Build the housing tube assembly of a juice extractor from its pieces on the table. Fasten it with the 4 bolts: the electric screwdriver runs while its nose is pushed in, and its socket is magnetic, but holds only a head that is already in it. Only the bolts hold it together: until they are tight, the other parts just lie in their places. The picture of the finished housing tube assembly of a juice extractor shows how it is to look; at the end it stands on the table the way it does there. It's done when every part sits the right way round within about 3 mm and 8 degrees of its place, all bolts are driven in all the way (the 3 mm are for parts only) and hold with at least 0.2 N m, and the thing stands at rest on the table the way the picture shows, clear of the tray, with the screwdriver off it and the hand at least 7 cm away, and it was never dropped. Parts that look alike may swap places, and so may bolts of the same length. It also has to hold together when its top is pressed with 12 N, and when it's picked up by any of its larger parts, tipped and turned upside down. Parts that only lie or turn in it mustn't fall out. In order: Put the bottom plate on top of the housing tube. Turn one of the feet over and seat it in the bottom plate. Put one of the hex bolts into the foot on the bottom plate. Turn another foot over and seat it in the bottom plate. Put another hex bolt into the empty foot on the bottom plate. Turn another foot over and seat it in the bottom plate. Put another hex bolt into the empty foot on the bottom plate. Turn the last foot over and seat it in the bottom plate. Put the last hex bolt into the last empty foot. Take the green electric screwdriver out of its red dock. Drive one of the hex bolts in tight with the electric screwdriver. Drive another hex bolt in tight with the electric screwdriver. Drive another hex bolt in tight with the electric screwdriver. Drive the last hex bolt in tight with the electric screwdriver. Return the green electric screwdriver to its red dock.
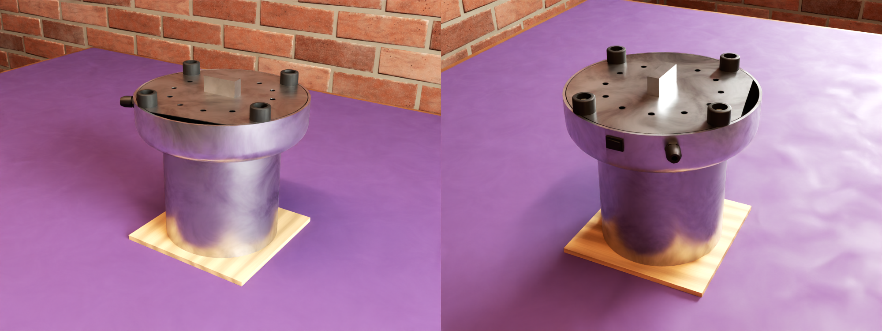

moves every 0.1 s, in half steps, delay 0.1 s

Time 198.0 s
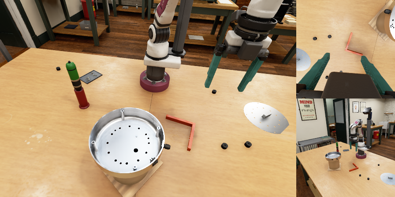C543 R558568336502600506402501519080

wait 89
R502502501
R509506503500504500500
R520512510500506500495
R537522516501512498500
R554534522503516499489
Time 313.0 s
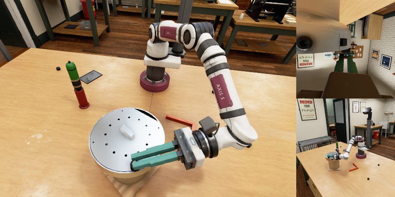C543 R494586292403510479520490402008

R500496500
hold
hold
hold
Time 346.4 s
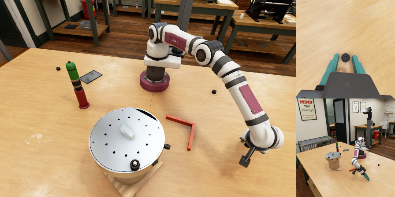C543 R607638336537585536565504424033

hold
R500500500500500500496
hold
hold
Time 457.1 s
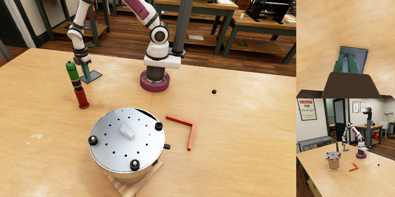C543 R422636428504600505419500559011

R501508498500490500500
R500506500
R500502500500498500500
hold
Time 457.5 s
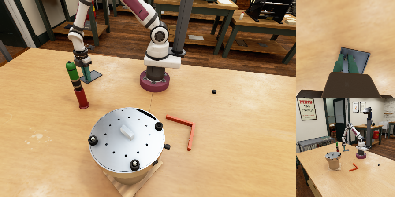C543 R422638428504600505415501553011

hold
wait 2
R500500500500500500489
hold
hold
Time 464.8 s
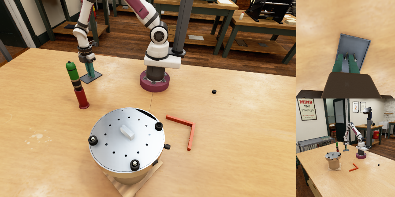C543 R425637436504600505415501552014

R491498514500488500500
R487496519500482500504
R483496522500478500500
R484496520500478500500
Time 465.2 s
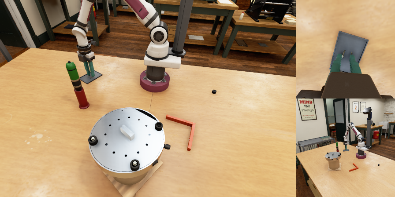C543 R424636439503600505410501545020

R488496515500484500500
R492498510500490500500
R495500507
hold
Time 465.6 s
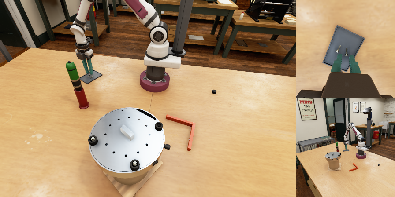C543 R421635442503600505406501533018

hold
hold
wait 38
R500500500500500500503
R500502500500498500500
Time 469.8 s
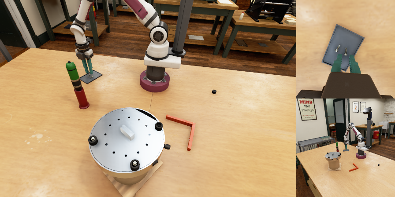C543 R421635442503600505406501533018

R500506500500496500495
R500510500500494500500
R499512502500492500490
R499512502500492500500
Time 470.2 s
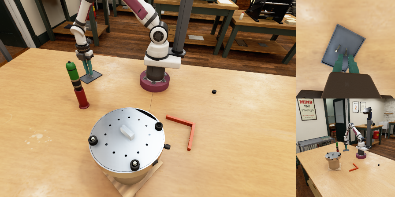C543 R421637443503600506404501529011

R499512502500494500500
R500510500499496502500
R502506501
hold
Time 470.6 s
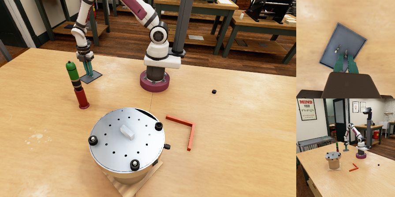C543 R421639443502600505404500526011

hold
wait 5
R500504500501500498489
hold
hold
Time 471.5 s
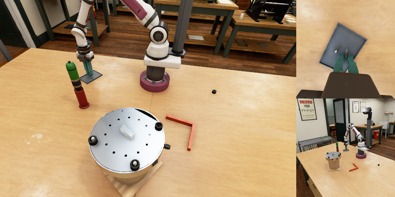C543 R421639443502600506404501526009

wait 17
R503502499
R503500499
R503494497500500500500
R501486492501498503500
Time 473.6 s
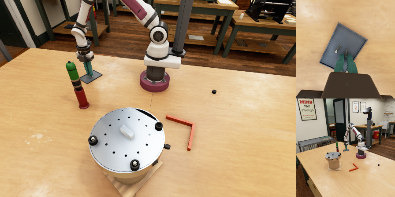C543 R421639443502600506403501526008

R503476482505494504500
R508470467510488508500
R514468450514484509500
R518466434517478513500
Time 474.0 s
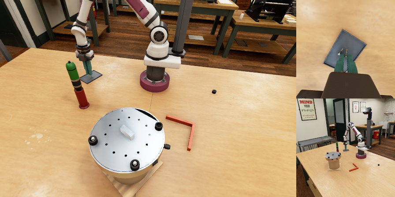C543 R423633436496599512402494519008

R522466425518476515500
R528466419520474516500
R531466416520474516500
R536466415520474516500
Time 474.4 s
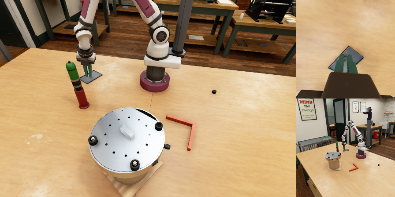C543 R427627423483596523402482502008

R538466414520474516500
R545468414522474517500
R548468416522472517500
R550466418520472516500
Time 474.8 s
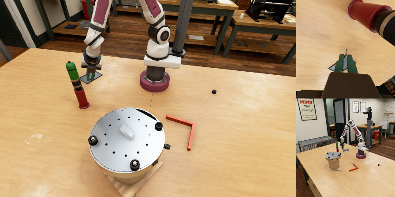C543 R436620406466588533406471480008

R552464419520474516500
R553464420520474516500
R555464422522474517500
R558464424522474517500
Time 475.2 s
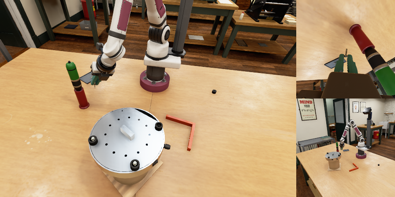C543 R446612390448577537417465458008

R562466425522474517500
R565468424522474515500
R565466424522474515500
R566464426522474517500
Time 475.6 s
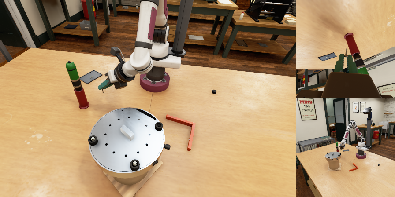C543 R459605375432564537431463438008

R568462431522474517500
R571460435522474517500
R575460436523474517500
R576460439523474517500
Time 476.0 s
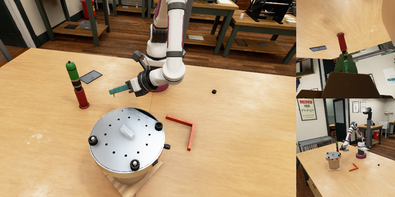C543 R473596361419549531449466421008

R578462439523474517500
R579464442521474518500
R580466445521474518500
R582470447523474519500
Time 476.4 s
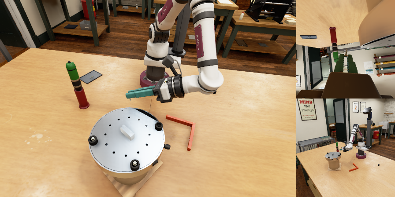C543 R489588349408534521469474408008

R582476452523474517500
R583482454523474519500
R582486458522476517500
R573490463520478516500
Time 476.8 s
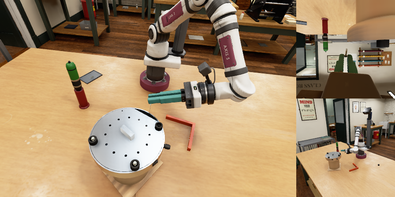C543 R505583339402519508490486401008

R561492469517482513500
R542496479512488509500
R524498488507492505500
hold
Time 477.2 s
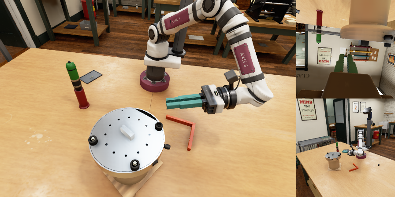C543 R517581333401511498502496400008

R503500499
hold
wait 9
R497500497
R495502492
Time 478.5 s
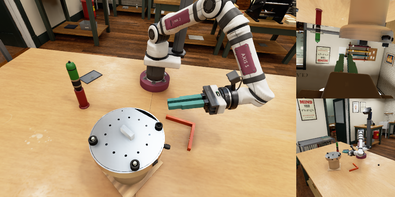C543 R517581333401511497502497400008

R489500483
R484500475
R477500464
R475502459
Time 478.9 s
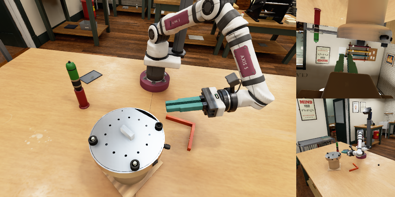C543 R515581330401511498502497400008

R475504463
R481508470
R487510478
R492512486
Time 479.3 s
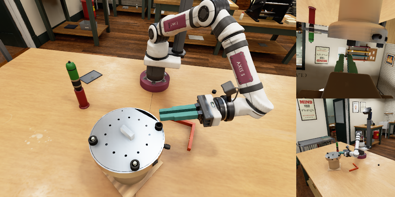C543 R510582322401511498502497400008

R498512493
R501512498
R500508500
R500504500
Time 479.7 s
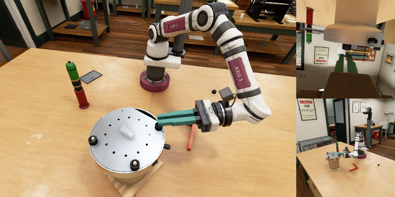C543 R509584320401511497502497400008

R500502500
hold
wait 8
R500502500
R500504500
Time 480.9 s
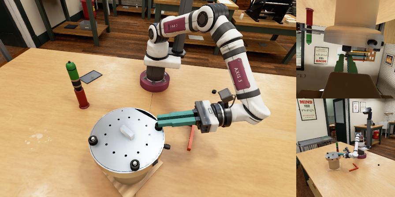C543 R509585321401511497502497400008

R500504500
R500504500
hold
hold
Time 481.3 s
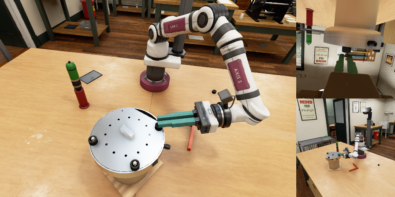C543 R509585321401511497502496400008

hold
hold
hold
hold
R498504499
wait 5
R498502499
R498496499
R498494499
hold
hold
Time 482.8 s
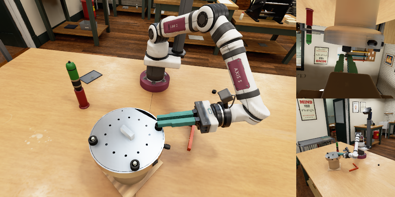C543 R509585320401511497502497400008

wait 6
R500500500502500501500
R500500500504500501500
hold
hold
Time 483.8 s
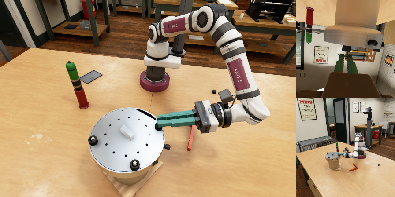C543 R509585320401510497502498400008

hold
hold
hold
R502500501
R502500501502500501500
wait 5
R500502500
R500504500
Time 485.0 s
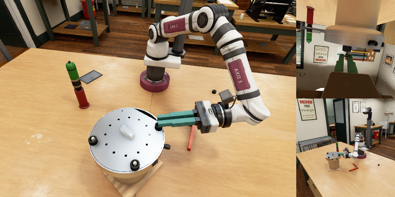C543 R509585321401510497502499400008

R500504500
R501504498
hold
R500502500
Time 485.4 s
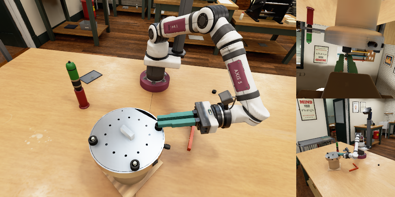C543 R509585320401510497502499400008

hold
hold
hold
R500500500499500497500
R499502502498500495500
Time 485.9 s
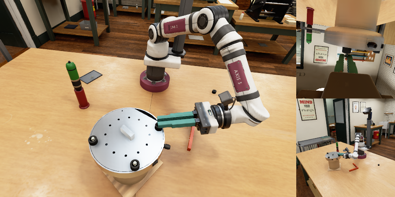C543 R509586320401510497502499400008

R499502502498500495500
R500504500
R500502500498500499500
R500502500
